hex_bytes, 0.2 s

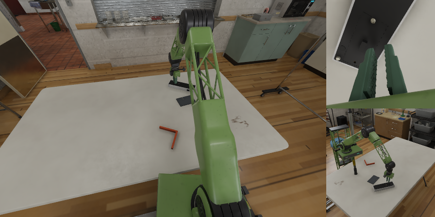R 112 692 948, 8 100 -3, 38 -6 -92, 15. Base. Head 2 48. Camera 747, 0 74 67, 100 0 0

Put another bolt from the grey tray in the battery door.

7F88E882481C7F0531DAA800800800800800
